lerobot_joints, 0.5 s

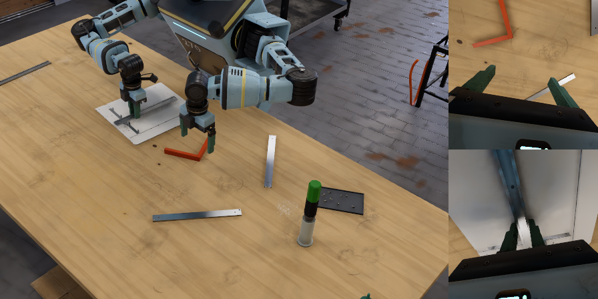R joints 100 27 -85 117 71 -94 -84, 397 -68 784, 0 0 -100, 11 99 0, 24. L joints 134 66 -100 116 -84 89 -131, 455 329 912, -1 0 -100, 0 100 0, 110. Torso joints 356. Base. Camera 1431 1329 2036, -57 -52 -64, -69 72 3
{"right_j1.pos": 100.1, "right_j2.pos": 26.7, "right_j3.pos": -85.5, "right_j4.pos": 117.4, "right_j5.pos": 71.4, "right_j6.pos": -94.0, "right_j7.pos": -84.1, "right_grip.pos": 22, "left_j1.pos": 134.1, "left_j2.pos": 65.7, "left_j3.pos": -100.2, "left_j4.pos": 115.6, "left_j5.pos": -84.2, "left_j6.pos": 89.4, "left_j7.pos": -130.5, "left_grip.pos": 100, "t1.pos": 356.1, "forward.pos": 0.0, "left.pos": 0.0, "turn_left.pos": 0.0}

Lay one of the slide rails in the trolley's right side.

{"right_j1.pos": 100.0, "right_j2.pos": 26.6, "right_j3.pos": -85.7, "right_j4.pos": 117.3, "right_j5.pos": 71.2, "right_j6.pos": -93.9, "right_j7.pos": -84.1, "right_grip.pos": 0, "left_j1.pos": 134.1, "left_j2.pos": 65.6, "left_j3.pos": -100.3, "left_j4.pos": 115.6, "left_j5.pos": -84.2, "left_j6.pos": 89.5, "left_j7.pos": -130.5, "left_grip.pos": 100, "t1.pos": 356.1, "forward.pos": 0.0, "left.pos": 0.0, "turn_left.pos": 0.0}
